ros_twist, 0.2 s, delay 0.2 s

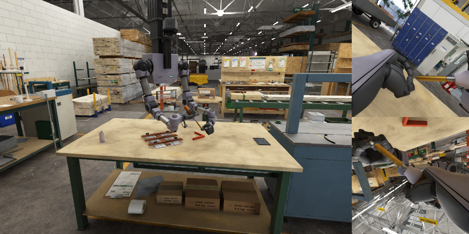R 470 37 1036, 45 73 51, -62 67 -42, 0, tips 35 62 104, 21 37 68, 5 36 69, -11 31 65, -25 29 62. L 525 28 891, -5 -97 -25, -100 7 -7, 0, tips 16 -42 108, 21 -52 109, 5 -44 68, -11 -41 61, -27 -38 55. Base. Camera 1530 -1013 1384, -76 59 -26, 61 79 0

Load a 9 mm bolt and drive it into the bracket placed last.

right_twist: {linear: {x: -0.005, y: 0.002, z: -0.005}, angular: {x: -0.09, y: -0.03, z: 0.09}}
right_gripper: {position: 0.000}
right_thumb: {thumb_x: 0.000, thumb_y: 0.000, thumb_z: 0.000}
right_index: {index_x: 0.000, index_y: 0.000, index_z: 0.000}
right_middle: {middle_x: 0.000, middle_y: 0.000, middle_z: 0.000}
right_ring: {ring_x: 0.000, ring_y: 0.000, ring_z: 0.000}
right_little: {little_x: 0.000, little_y: 0.000, little_z: 0.000}
left_twist: {linear: {x: 0.000, y: 0.000, z: -0.008}, angular: {x: 0.18, y: -0.12, z: -0.08}}
left_gripper: {position: 0.000}
left_thumb: {thumb_x: 0.000, thumb_y: 0.000, thumb_z: 0.000}
left_index: {index_x: 0.000, index_y: 0.000, index_z: 0.000}
left_middle: {middle_x: 0.000, middle_y: 0.000, middle_z: 0.000}
left_ring: {ring_x: 0.000, ring_y: 0.000, ring_z: 0.000}
left_little: {little_x: 0.000, little_y: 0.000, little_z: 0.000}
cmd_vel: {linear: {x: 0.000, y: 0.000}, angular: {z: 0.00}}
